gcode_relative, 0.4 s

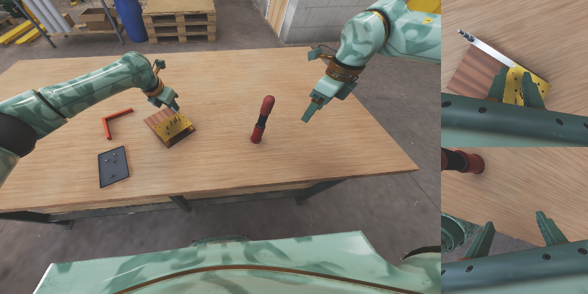R 487 -322 183, 1 0 -100, 61 -79 0, 70. L 651 145 93, 33 -19 -92, -54 -84 -1, 26. Base. Camera 175 -6 508, 54 -5 -84, -9 -100 0

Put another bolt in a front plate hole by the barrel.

T2 G91 G1 X-6.6 Y6.4 Z-0.5 A2.1 B0.9 C-1.0 S26.2
